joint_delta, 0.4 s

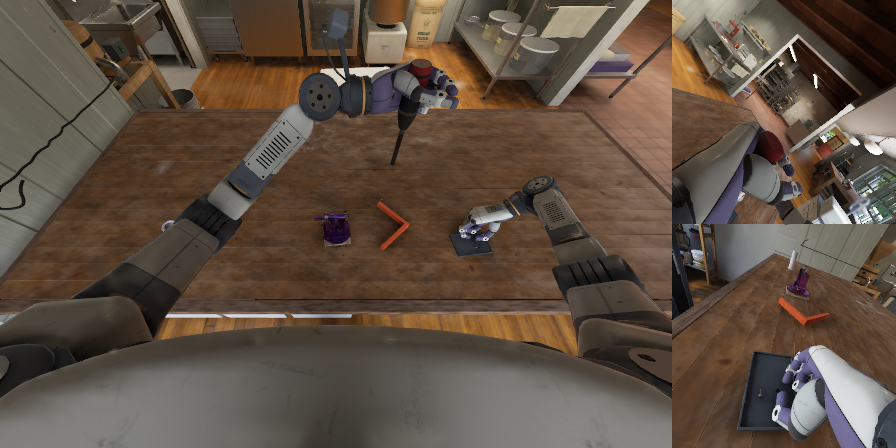R joints 36 44 -25 42 89 -98 -92, 468 -444 3, -31 10 -95, 22 98 3, 4, tips 17 33 106, 18 61 108, 6 44 75, -10 40 66, -21 39 59. L joints 55 8 -46 94 91 -40 55, 495 -192 460, -52 -85 0, -85 52 -3, 9, tips 16 -16 126, 20 -37 117, 6 -43 77, -10 -39 76, -22 -36 73. Torso joints 719. Base. Head 0 58. Camera 119 0 656, 53 0 -85, 0 -100 0

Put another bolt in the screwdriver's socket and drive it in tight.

R500498503484500509497499t501501500i500500500m500500500r500500499l500500499 L503501499500498498502498t501498500i500500500m500499496r500498490l501497485 B500500500 E501500
